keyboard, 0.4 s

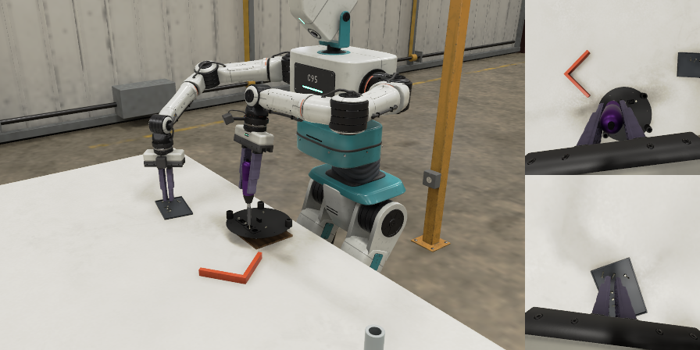R -335 722 1588, 1 100 1, 100 -1 -9, 10. L -52 573 1320, -14 98 -10, -56 0 83, 33. Base. Camera 751, -1 38 93, 100 2 0

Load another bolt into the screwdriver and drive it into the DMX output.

L> f3 x10
